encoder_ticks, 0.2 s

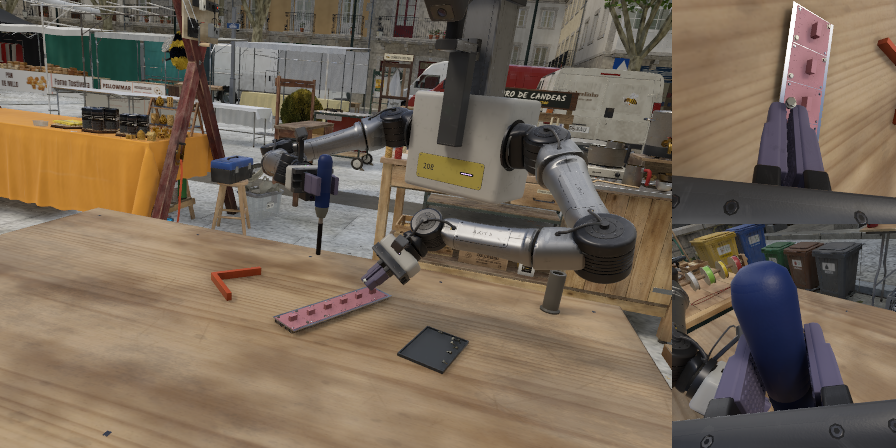R joints 65 40 -73 105 -36 14 -71, 548 -14 295, 27 96 2, 96 -27 0, 31. L joints 63 43 -90 123 21 -59 -77, 494 92 101, 65 -36 -68, -3 -89 45, 3. Torso joints 293. Base. Camera 1240 689 501, -69 -66 -28, -71 70 9
2792,2505,1217,3248,1635,2204,1243,31,2766,2540,1026,3445,2290,1372,1167,3,293,0,0,2048

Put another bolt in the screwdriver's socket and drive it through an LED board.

2793,2505,1217,3248,1635,2204,1244,0,2804,2458,950,3422,2159,1337,1033,5,293,0,0,2048
